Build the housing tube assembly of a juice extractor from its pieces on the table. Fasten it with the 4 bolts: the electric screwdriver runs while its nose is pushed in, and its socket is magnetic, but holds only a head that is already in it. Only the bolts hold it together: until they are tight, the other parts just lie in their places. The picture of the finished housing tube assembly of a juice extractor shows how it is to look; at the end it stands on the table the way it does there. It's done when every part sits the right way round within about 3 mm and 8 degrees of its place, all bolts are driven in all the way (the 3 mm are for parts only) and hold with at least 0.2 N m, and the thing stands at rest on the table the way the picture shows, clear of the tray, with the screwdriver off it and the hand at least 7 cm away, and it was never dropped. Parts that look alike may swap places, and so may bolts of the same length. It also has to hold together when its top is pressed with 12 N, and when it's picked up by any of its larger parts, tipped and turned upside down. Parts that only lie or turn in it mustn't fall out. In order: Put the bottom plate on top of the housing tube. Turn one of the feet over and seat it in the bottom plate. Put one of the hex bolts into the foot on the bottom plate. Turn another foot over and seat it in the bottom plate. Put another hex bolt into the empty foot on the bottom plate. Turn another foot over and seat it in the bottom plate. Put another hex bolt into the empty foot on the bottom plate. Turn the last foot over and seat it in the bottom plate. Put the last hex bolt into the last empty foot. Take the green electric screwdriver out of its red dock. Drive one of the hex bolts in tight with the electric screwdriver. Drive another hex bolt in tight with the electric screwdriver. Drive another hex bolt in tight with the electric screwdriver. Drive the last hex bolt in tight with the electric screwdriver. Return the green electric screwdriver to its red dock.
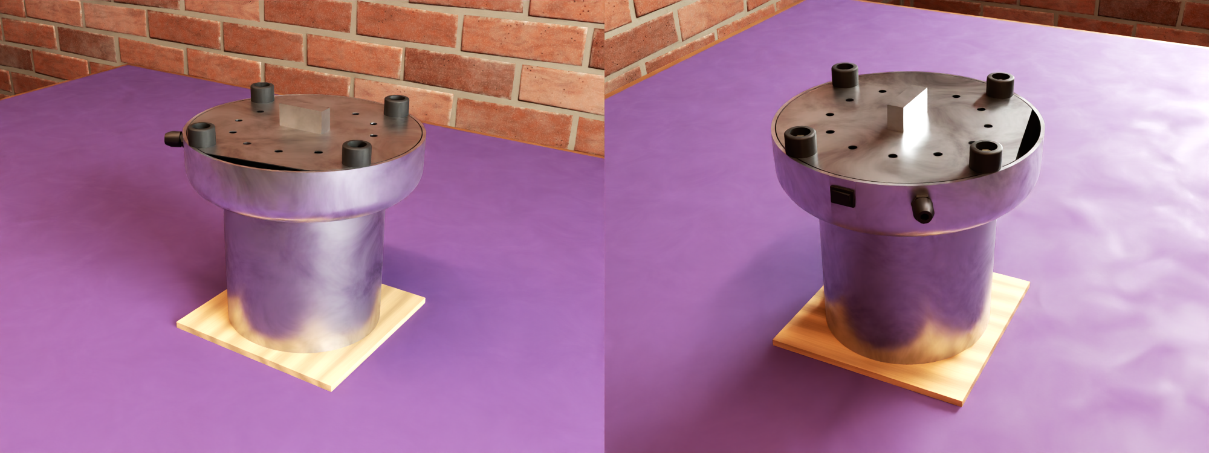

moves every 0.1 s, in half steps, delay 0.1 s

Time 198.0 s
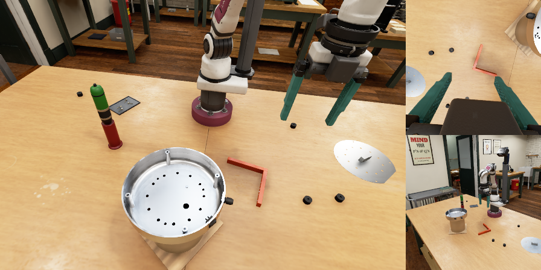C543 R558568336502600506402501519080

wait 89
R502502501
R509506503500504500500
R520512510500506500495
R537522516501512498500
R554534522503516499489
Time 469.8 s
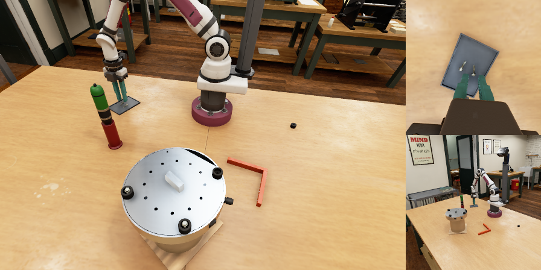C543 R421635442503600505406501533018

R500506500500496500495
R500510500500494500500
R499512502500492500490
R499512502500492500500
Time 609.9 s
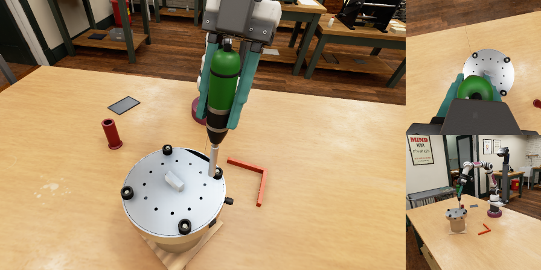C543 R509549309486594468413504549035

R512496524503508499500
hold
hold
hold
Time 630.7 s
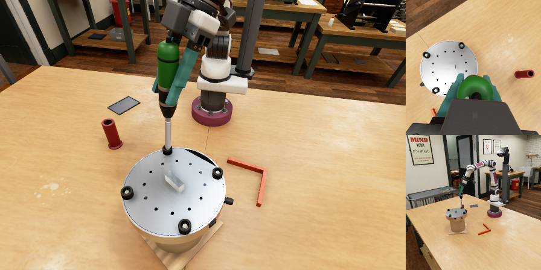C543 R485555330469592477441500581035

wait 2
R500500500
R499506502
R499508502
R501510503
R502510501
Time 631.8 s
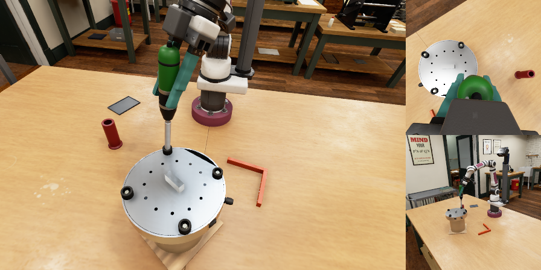C543 R485557330468592477441499581035

hold
hold
hold
hold
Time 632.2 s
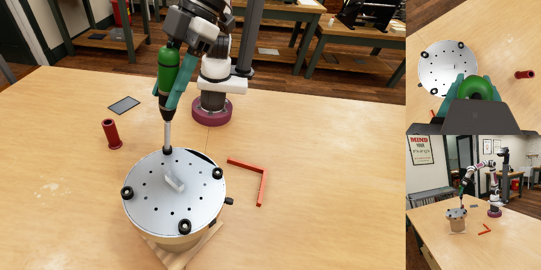C543 R485557330467592477441499581035

hold
hold
hold
hold
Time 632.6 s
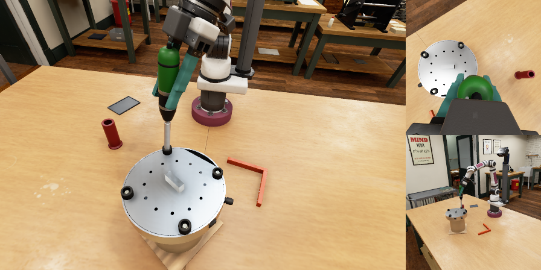C543 R485558330467592477441499580035

hold
R498508499500500494500
R494508498501500492500
R492508499502500490500
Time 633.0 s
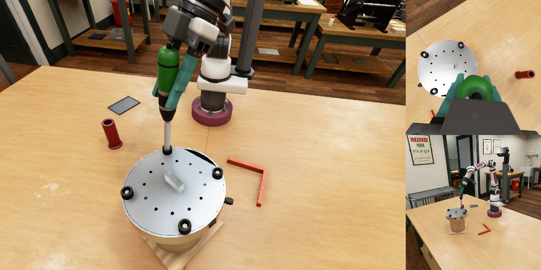C543 R484558330469592477441500580035

R492506499501500492500
R492508499499500491500
R493508497500500494500
hold
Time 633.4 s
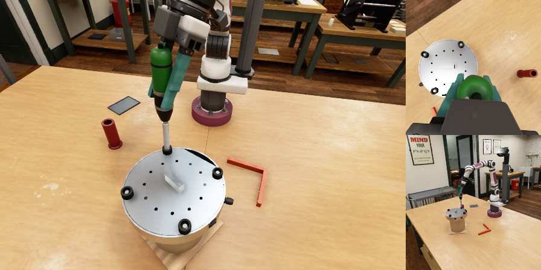C543 R483558330474594477440503580035

R498506499
R500506500
R500506500
hold
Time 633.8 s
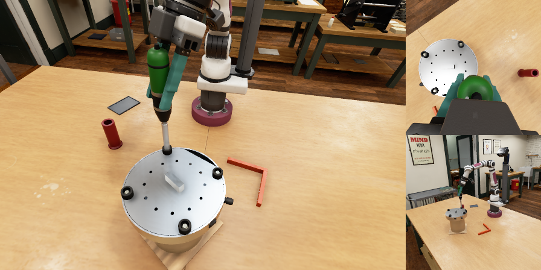C543 R482558330475594478441503580035

R498508499
hold
hold
R500506500
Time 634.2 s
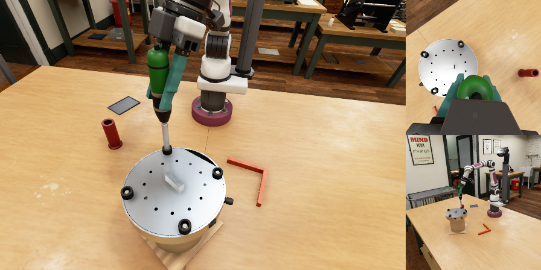C543 R482558330475594478441503580035

hold
hold
hold
R500508500
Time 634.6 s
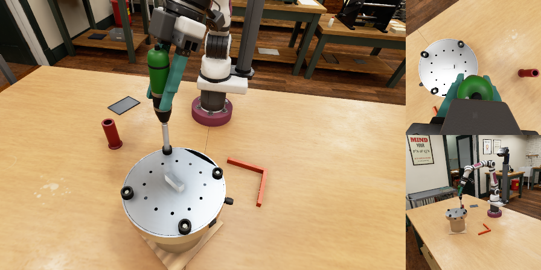C543 R482558330475594477441503580035

hold
R498508499
hold
hold
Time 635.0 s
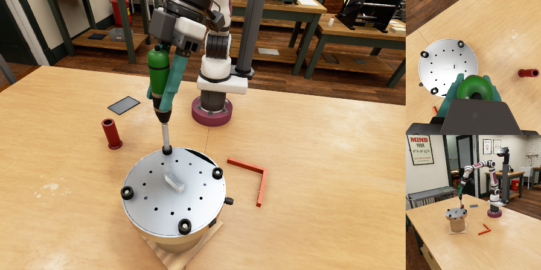C543 R482559330475594477440503580035

R500508500
hold
hold
hold
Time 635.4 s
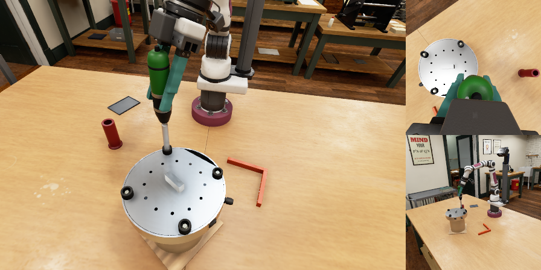C543 R482559330475594477441503580035

hold
hold
hold
hold
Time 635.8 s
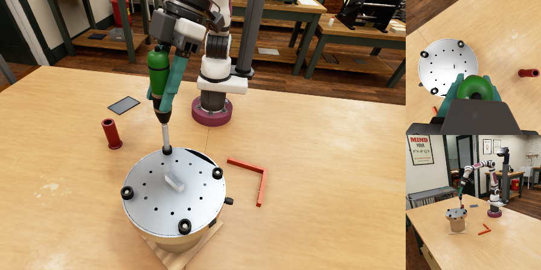C543 R482559330475594477440503580035

hold
hold
hold
hold
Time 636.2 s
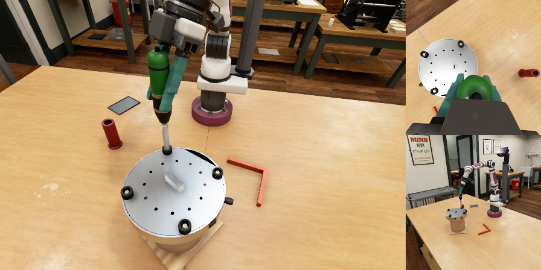C543 R482559330475594477440503580035

hold
hold
hold
hold
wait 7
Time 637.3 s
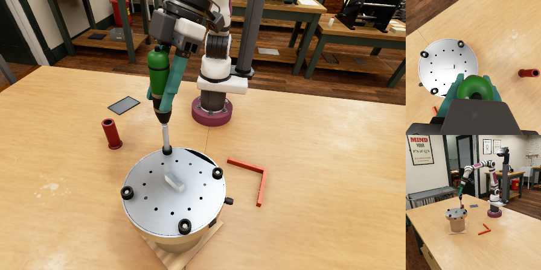C543 R482559330475594477440503580035

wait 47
R498506499
R498502499
R498496499
R500492500
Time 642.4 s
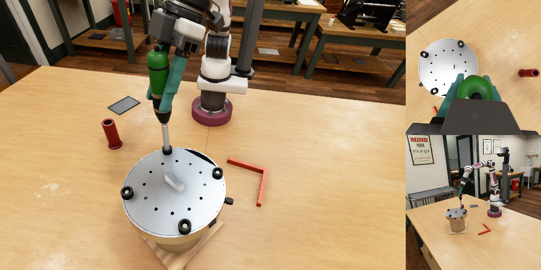C543 R482559330475594478441503580035

R500484500
R497474501
R491472507500504500500
R481480516500510500500
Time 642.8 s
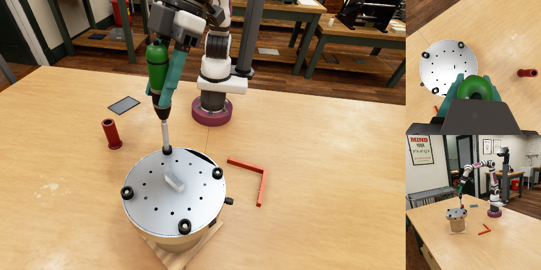C543 R482556330475594478441503580035

R465492532500518500500
R451504546500524500500
R439518556500528500500
R429528563502532501500
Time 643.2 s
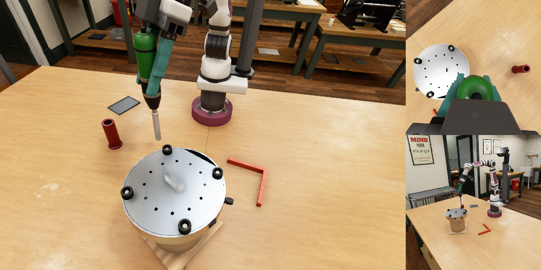C543 R475554336473594480450504586035

R425534568502536501500
R425536570502536501500
R424536572501536503500
R425532570501534503500
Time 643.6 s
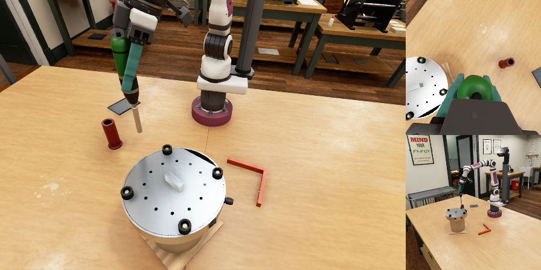C543 R460561349470594487472504596035

R425532568502534501500
R425532568502536501500
R425532568502536501500
R427530569501534503500
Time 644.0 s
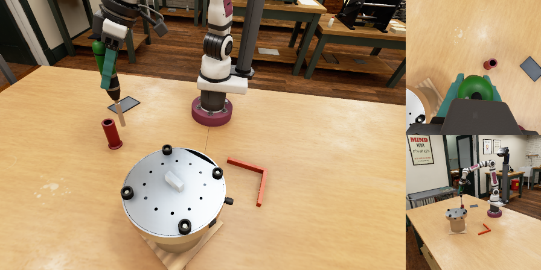C543 R443568363468594495496504600035

R433528565501532503500
R441526555501528503500
R456520537502520501500
R474512524500512500500
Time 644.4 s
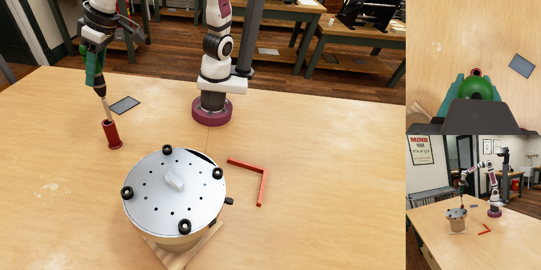C543 R429575376467594502518504598035

R487504512
hold
R500498500502502501500
hold
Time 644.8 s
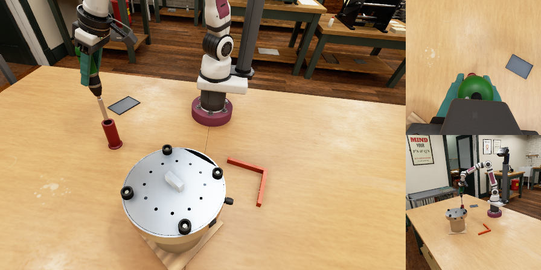C543 R425577379467594504523504597035

R500498500500500500500
hold
hold
hold
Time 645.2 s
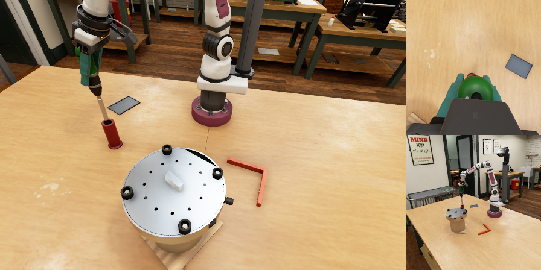C543 R425577379467594505524504597035

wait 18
R500500500
R500502500
R499508502
R499516502
R499524502
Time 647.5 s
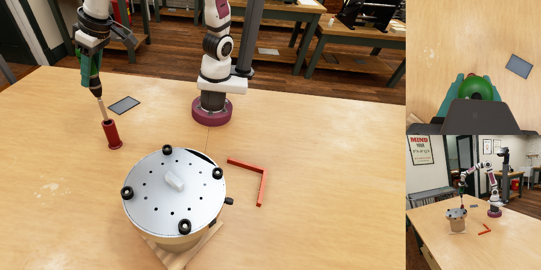C543 R425578380467594505524503597035

R500536500
R500546500
R501556503
R503562503
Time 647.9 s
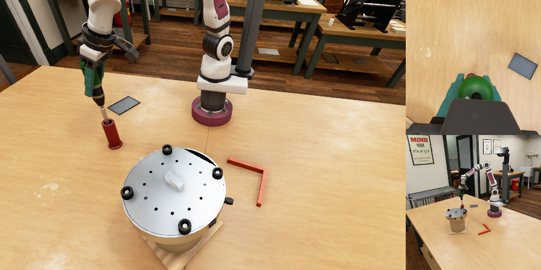C543 R425587380467594505524503597035

R504560501
R503554499
R503546499
R502538501
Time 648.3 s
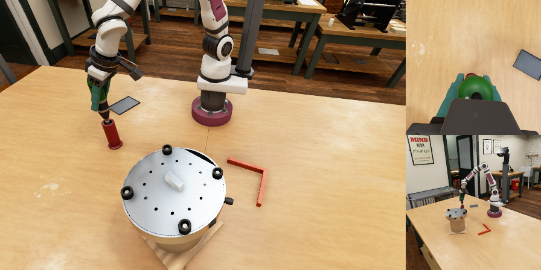C543 R425599380467594505524503597035

R502524501
R500514500
R500508500
R500504500
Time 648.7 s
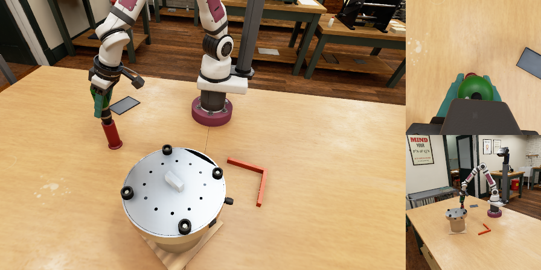C543 R425604380467594504524504597035

hold
hold
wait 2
R502500501502500501523
R500502500
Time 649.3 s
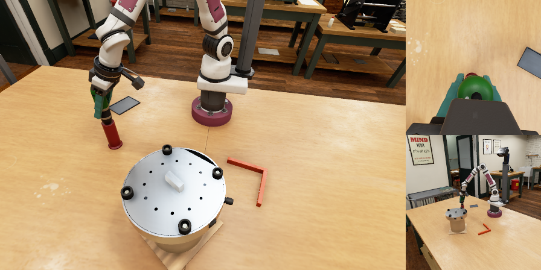C543 R425605380467594504524504597035

hold
hold
hold
R504496500
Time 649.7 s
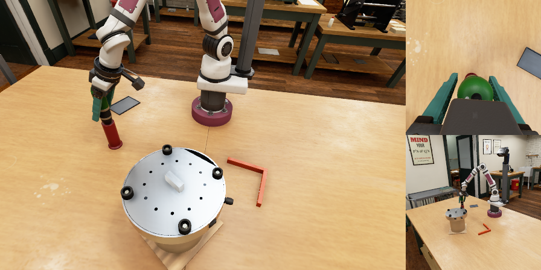C543 R425605380467594505524503597058

R509492499
R517486496
R526478493
R540470491
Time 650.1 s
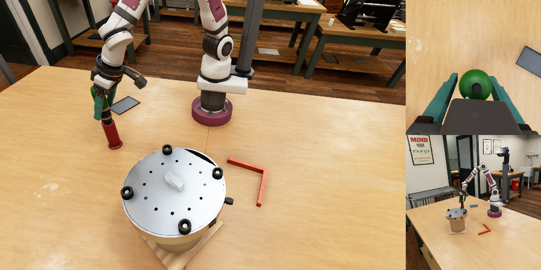C543 R428603379467594505524503597058

R551464489
R551464489
R546468491
R534476494
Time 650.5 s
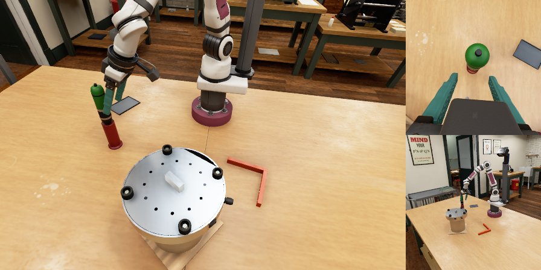C543 R438595377466594505523503597058

R523484496
R511492498
hold
hold
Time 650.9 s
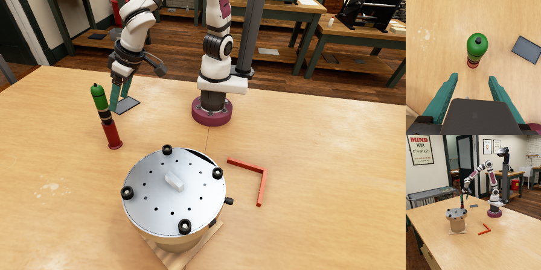C543 R441592377467594505524503597058

hold
hold
hold
hold
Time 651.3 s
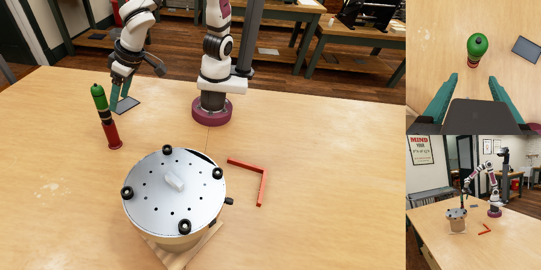C543 R441592377467594505524503597058

hold
hold
hold
hold
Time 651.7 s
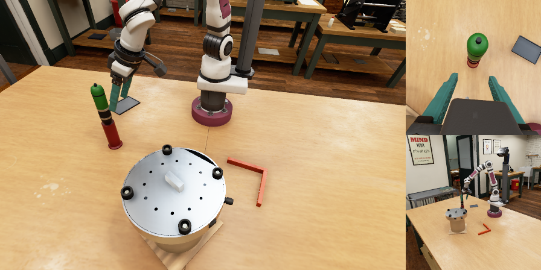C543 R441592377467594505524503597058

done
